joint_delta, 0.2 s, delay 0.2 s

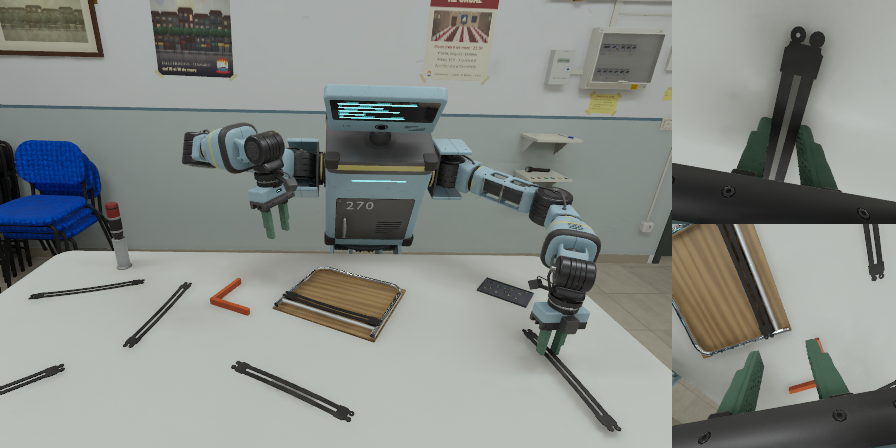R joints 150 60 -101 111 -67 94 -4, 452 -285 265, -1 11 -99, 82 -56 -7, 44. L joints 112 47 -92 70 -91 80 -152, 609 377 29, 0 -4 -100, -10 99 -4, 27. Torso joints 356. Base. Camera 1350 -160 654, -92 2 -38, 1 100 2

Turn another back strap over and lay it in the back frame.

R436499507451577345620500 L505547550609619484584490 T499 B500500500
